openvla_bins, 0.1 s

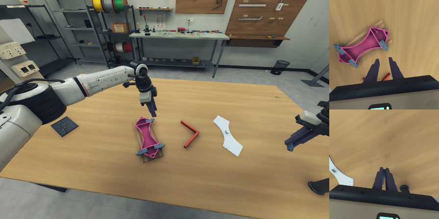R 616 166 538, -12 75 65, 77 48 -42, 10. L -59 13 621, 17 66 73, 1 -74 67, 36. Base. Head 0 44. Camera 558, 0 -72 -69

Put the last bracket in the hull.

109 125 126 120 135 146 0 134 128 117 132 142 146 71 128 128 128 128 128
